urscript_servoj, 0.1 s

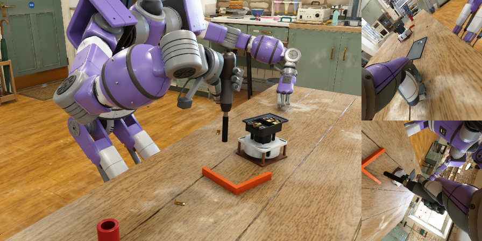R joints 83 53 -23 84 124 -88 -142, 563 -223 1034, 67 66 -36, -73 67 -14, 0, tips 64 97 78, 21 36 80, 6 31 70, -11 30 66. L joints 48 75 -28 69 119 -78 -101, 401 482 757, 1 -1 -100, -23 97 -1, 3, tips 18 -34 106, 18 -60 108, 6 -44 74, -10 -40 66. Torso joints 351. Base. Camera 883 -948 1254, -53 77 -36, 82 57 0
servoj([1.4421, 0.9196, -0.4008, 1.4579, 2.1675, -1.5312, -2.4849]) # right
rq_move(255) # right
set_thumb([0.064, 0.097, 0.078]) # right
set_index([0.021, 0.036, 0.080]) # right
set_middle([0.006, 0.031, 0.070]) # right
set_ring([-0.011, 0.030, 0.066]) # right
servoj([0.8297, 1.3177, -0.4852, 1.2039, 2.0751, -1.3665, -1.7543]) # left
rq_move(248) # left
set_thumb([0.018, -0.034, 0.106]) # left
set_index([0.018, -0.060, 0.108]) # left
set_middle([0.006, -0.044, 0.074]) # left
set_ring([-0.010, -0.040, 0.066]) # left
set_torso([0.351])
set_base([0.000, 0.000, 0.0000])

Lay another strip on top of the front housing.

servoj([1.4451, 0.9201, -0.4026, 1.4587, 2.1665, -1.5325, -2.4808]) # right
set_thumb([0.064, 0.096, 0.080]) # right
set_index([0.021, 0.035, 0.077]) # right
set_middle([0.005, 0.032, 0.066]) # right
set_ring([-0.011, 0.032, 0.062]) # right
servoj([0.8327, 1.3116, -0.4865, 1.1990, 2.0700, -1.3674, -1.7569]) # left
rq_move(250) # left
set_thumb([0.018, -0.034, 0.107]) # left
set_index([0.018, -0.059, 0.108]) # left
set_middle([0.006, -0.043, 0.074]) # left
set_ring([-0.010, -0.041, 0.066]) # left
